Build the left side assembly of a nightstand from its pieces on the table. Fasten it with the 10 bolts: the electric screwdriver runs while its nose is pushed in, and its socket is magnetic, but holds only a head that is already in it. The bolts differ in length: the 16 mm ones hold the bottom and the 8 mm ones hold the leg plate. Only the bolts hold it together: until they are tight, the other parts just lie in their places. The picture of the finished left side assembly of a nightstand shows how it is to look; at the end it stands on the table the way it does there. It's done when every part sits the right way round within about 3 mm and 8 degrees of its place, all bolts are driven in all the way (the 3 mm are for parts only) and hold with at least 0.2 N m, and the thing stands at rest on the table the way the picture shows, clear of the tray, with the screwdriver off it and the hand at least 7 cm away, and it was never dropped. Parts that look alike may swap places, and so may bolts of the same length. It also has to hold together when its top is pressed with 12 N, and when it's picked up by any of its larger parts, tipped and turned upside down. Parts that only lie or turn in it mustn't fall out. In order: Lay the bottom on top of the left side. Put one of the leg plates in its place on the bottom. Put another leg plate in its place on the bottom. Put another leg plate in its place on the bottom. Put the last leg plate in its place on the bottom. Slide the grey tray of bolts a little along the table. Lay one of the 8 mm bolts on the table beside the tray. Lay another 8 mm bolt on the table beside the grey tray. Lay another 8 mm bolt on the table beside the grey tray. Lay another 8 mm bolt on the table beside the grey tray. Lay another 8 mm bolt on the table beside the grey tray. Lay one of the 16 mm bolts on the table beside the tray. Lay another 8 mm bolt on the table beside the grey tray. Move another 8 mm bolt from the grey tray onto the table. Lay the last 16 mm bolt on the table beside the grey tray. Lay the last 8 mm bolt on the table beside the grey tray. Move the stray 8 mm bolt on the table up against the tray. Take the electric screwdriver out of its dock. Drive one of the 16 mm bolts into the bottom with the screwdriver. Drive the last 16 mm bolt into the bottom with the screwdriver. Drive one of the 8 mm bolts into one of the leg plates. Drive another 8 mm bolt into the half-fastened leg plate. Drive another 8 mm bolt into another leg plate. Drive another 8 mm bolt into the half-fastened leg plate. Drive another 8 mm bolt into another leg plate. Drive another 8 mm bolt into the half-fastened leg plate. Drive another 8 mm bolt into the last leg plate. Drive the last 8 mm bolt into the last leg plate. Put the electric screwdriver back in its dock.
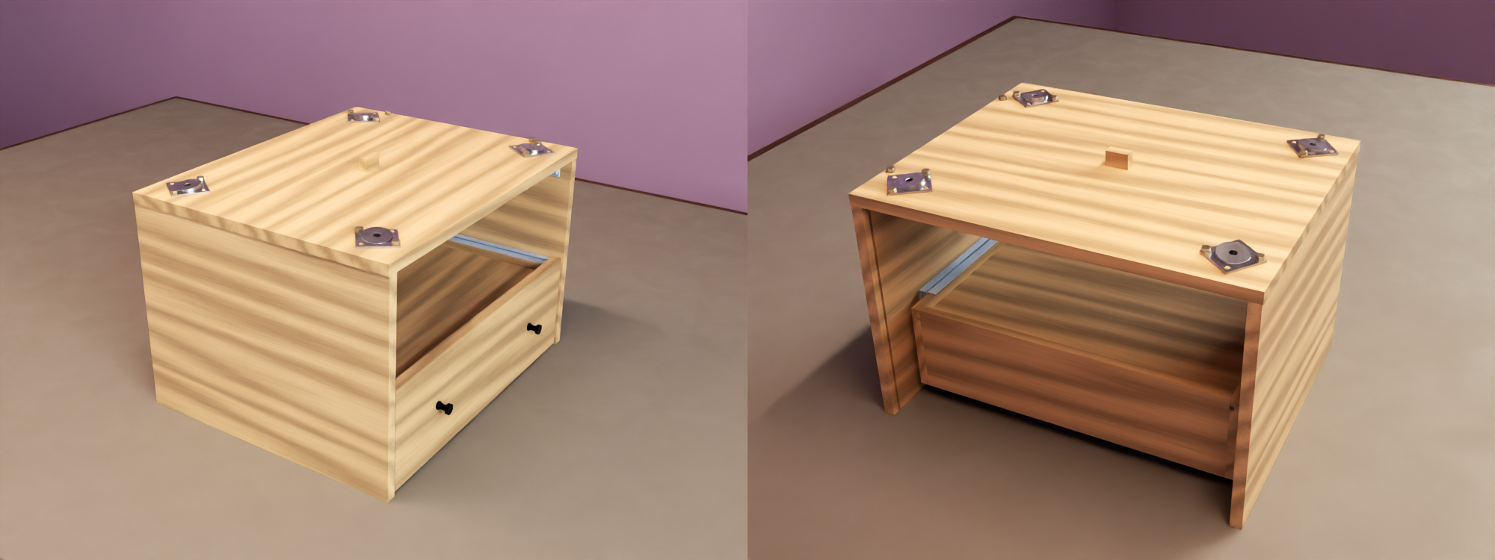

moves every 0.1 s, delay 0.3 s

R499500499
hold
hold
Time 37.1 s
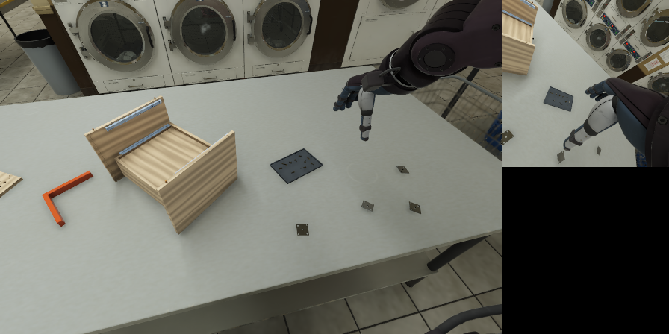C546 R547566347499600500477500597080t513490603i518589604m503590605r489590602l476588586e585495271 E487546

R499499500
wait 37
E511499
E535497
E569494
E601492
E624490
E634489
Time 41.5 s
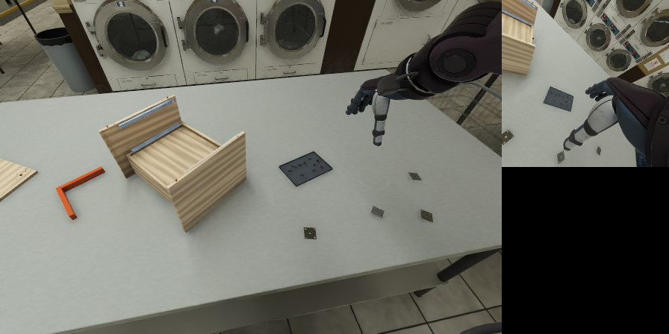C546 R557566343499600500485500599080t513490603i518589604m503590605r489590602l476588586e588495264 E492546

E630489
E611491
E580494
hold
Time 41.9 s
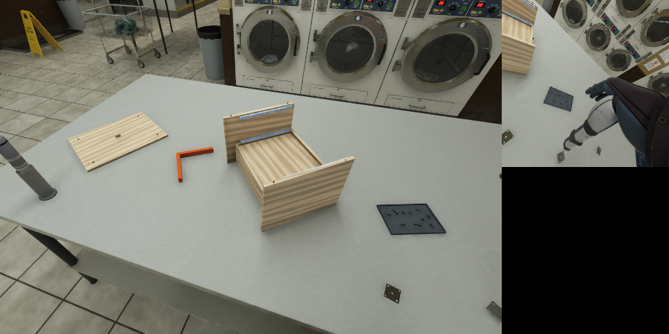C543 R605567298499600500537500593080t513490603i518589604m503590605r489590602l476588586e593496215 E522544

hold
hold
hold
hold
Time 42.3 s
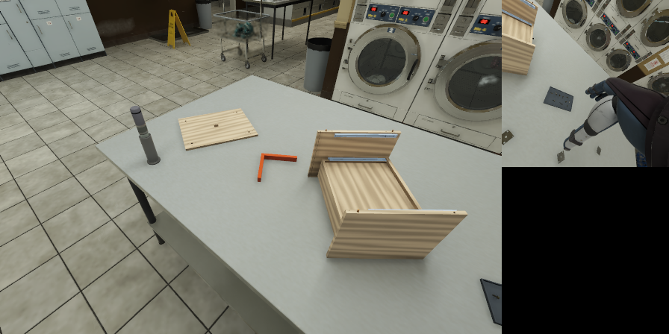C542 R622567259499600500566500575080t513490603i518589604m503590605r489590602l476588586e582497184 E541542

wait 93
R500500499500501500500
R501499496501503501500
R502498492503505502500
R503497488505506503500
R504498485506508504500e500511479
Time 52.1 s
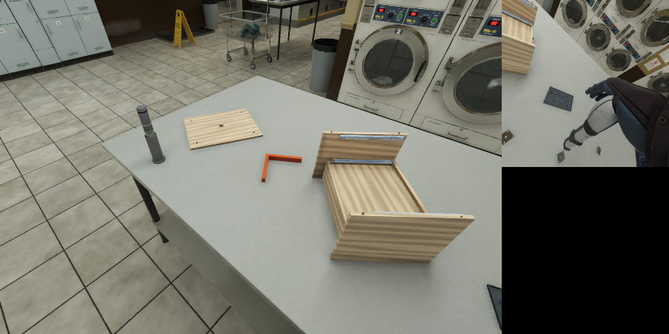C542 R622567257499600501567500574080t513490603i518589604m503590605r489590602l476588586e582497183 E542542

R505499483507510506500
R505501481508512507500e499516474
R504502481509512508500
R502505481510513510500e499524471
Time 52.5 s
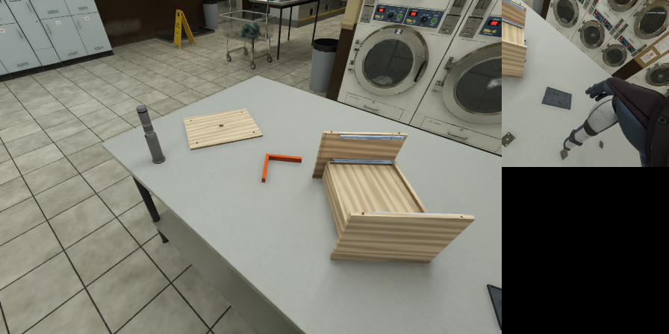C542 R624566253495600507573498568080t513490603i518589604m503590605r489590602l476588586e581499177 E542542

R500508483511513512500e501530470
R497511487512512514500e503534472
R494513493513511516500e504537475
R491516500513510517500e506542479
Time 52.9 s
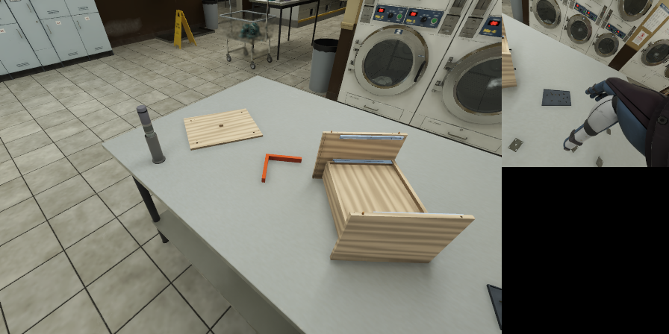C542 R626567245486596522584500554080t513490603i518589604m503590605r489590602l476588586e581507166 E542542

R487517508513508519500e510546485
R483517516513505520500e513547491
R479516525512502520500e516546499
R474513533511499521500e519545508
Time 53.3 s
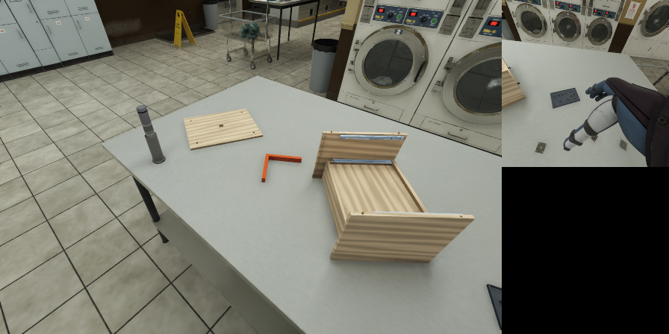C542 R623572242470585544591511540080t513490603i518589604m503590605r489590602l476588586e582522155 E542542

R468509540509497520500
R463504545507494519500
R458500547504491517500e526532533
R454496548501488515500e526522540
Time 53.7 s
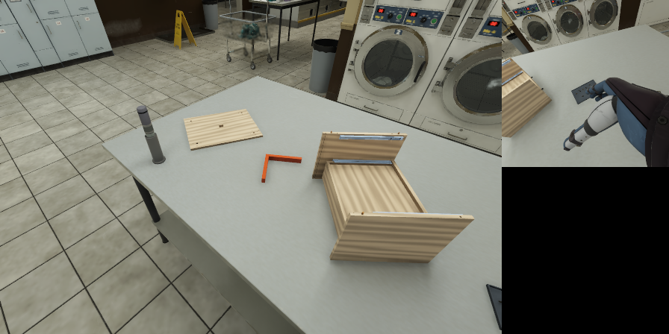C542 R614578252450564559586531540080t513490603i518589604m503590605r489590602l476588586e589542155 E542542

R450492546499487512500e525509545
R448490542496486508500e524499548
R447489535493486504500e521490551
R448489529490486500500e516480551
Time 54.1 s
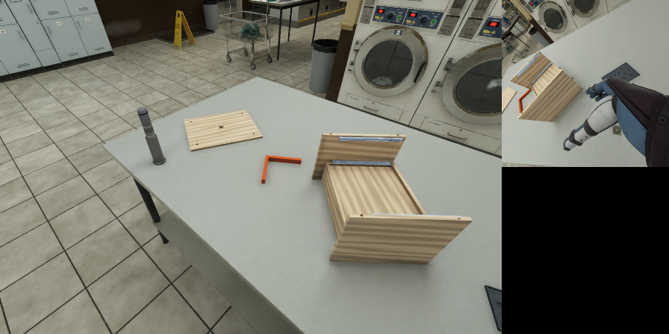C542 R596580271429544555570549552080t513490603i518589604m503590605r489590602l476588586e599558168 E542542

R451492522488488495500e511470551
R456495516486490491500e505462548
R463499510486492488500e498457543
R471500505485495485500e491453539
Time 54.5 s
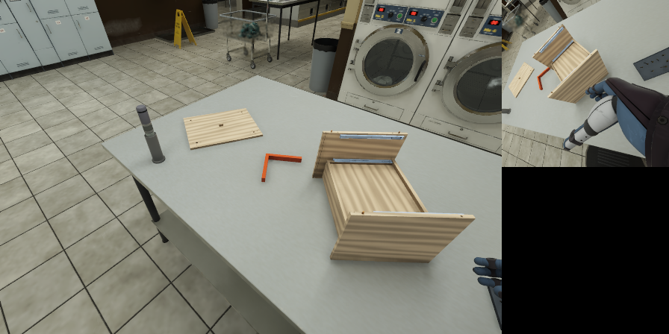C542 R574574286416543535555559559080t513490603i518589604m503590605r489590602l476588586e608553189 E542542

R480499501485498483500e485448534
R488500498486501480500e481447528
R496501495488503479500e476448523
R504500494489505478500e472451518
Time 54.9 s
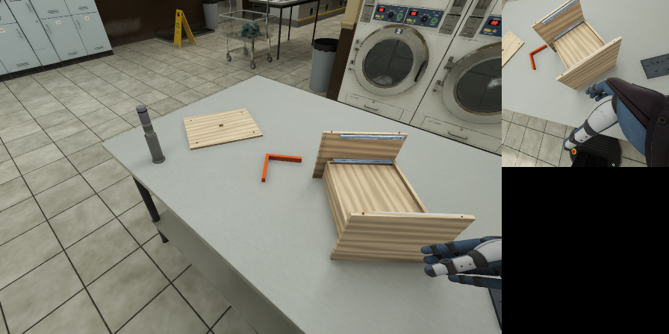C542 R559573290422561514558562553080t513490603i518589604m503590605r489590602l476588586e608534209 E542542

R510497493491508478500e469454514
R513495492492509478500e467458510
R516492491494510479500e466461507
R518490491495510480500e467467504
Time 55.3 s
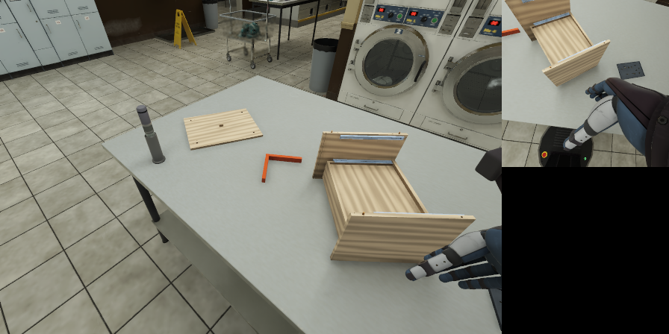C542 R558575287444583503577550539080t513490603i518589604m503590605r489590602l476588586e598512219 E542542

R518488491496510481500e468471502
R517487491497509483500e470476501
R515487492498508485500e474480499
R513488493499507488500e478484499
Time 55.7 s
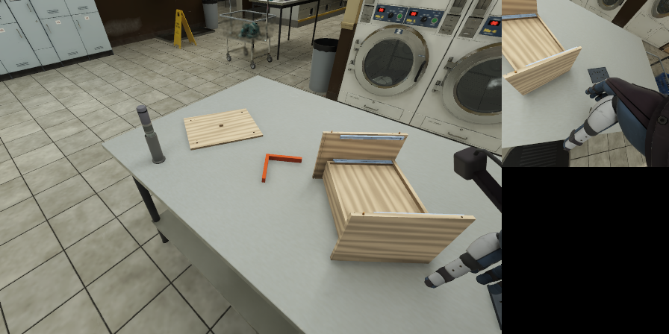C542 R566573284472596501593527523080t513490603i518589604m503590605r489590602l476588586e585496222 E542542

R511489494500506490500
R507492496500505493500e486491499
R504495498500503495500
hold
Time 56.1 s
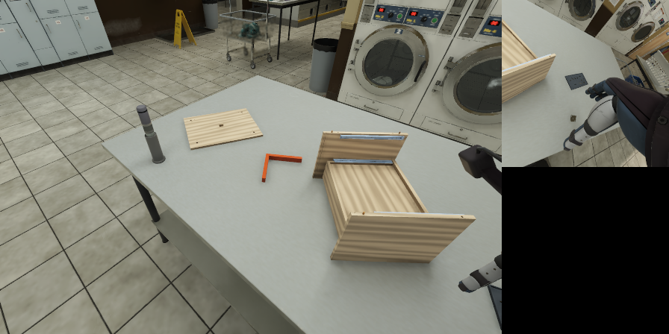C542 R574567280493600500599507511080t513490603i518589604m503590605r489590602l476588586e574488221 E542542

R500499500
hold
hold
hold
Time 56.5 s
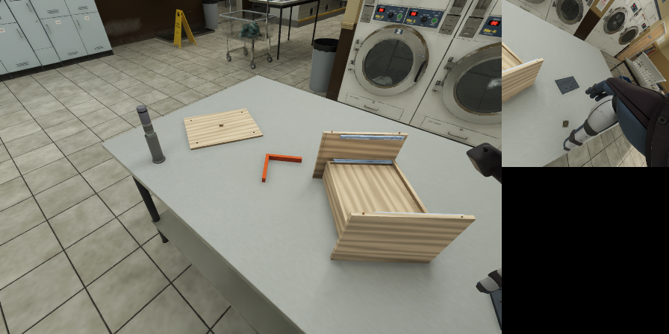C542 R577565279500600501600500506080t513490603i518589604m503590605r489590602l476588586e570485221 E542542

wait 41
B500504501
B501512502
B502522504
B503532506
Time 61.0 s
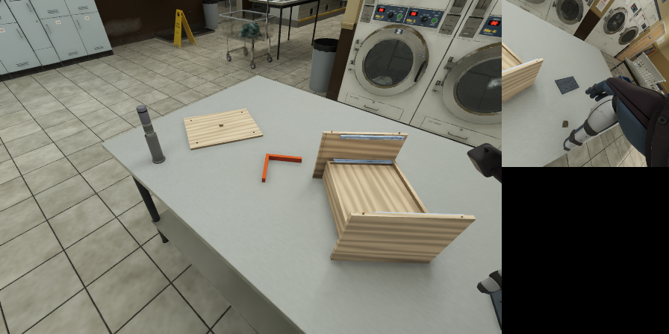C542 R577565279500600501600500506080t513490603i518589604m503590605r489590602l476588586e570485221 E542542

B503541508
B504548510
B505555511
B505560512
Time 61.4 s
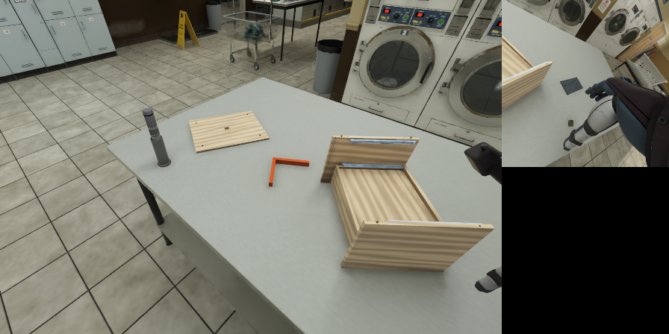C542 R576565279500600501600500506080t513490603i518589604m503590605r489590602l476588586e569485222 E542542

B505564512
B505566513
B505567513
B505566513
